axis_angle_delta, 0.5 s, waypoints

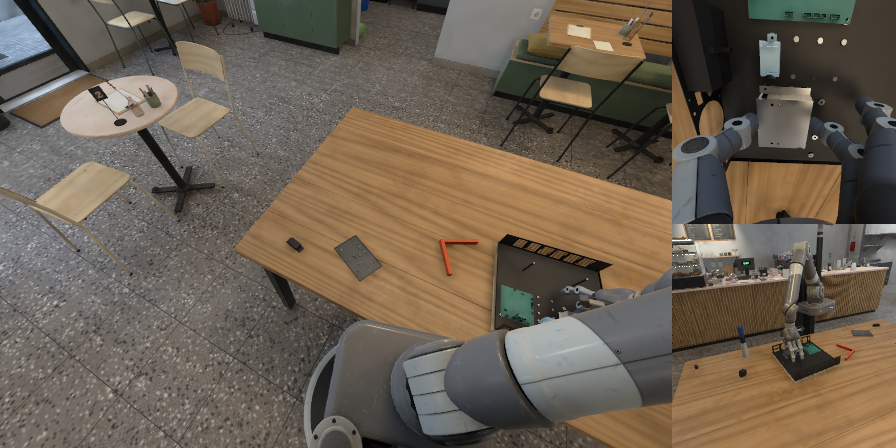R 315 -466 50, 0 -3 -100, 99 -15 0, 57, tips 0 -42 176, 30 95 176, 0 38 178, -30 95 176. Base. Head 12 56. Camera 10 171 800, 55 12 -83, 21 -98 0

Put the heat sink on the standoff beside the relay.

position: 0.0 0.0 -0.2; gripper: 5.8; thumb: 0.0 -0.2 0.0; middle: 0.0 0.2 0.0; ring: 0.0 0.0 0.0
base: 0.0 0.0 -0.1
